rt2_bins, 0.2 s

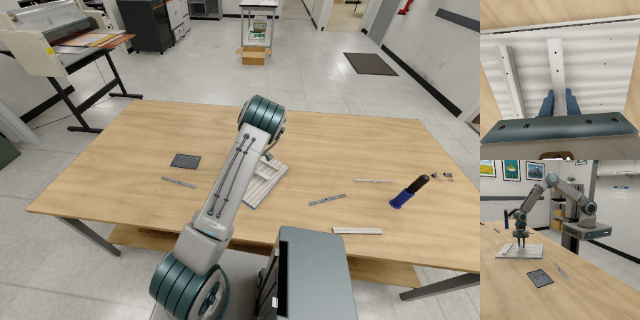R -15 -563 48, 0 0 -100, 48 88 0, 21. Base. Head -80 47. Camera -62 71 786, 12 -67 -73, -98 -17 0

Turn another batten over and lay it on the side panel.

0 128 128 125 128 128 128 253 128 128 128 128 128
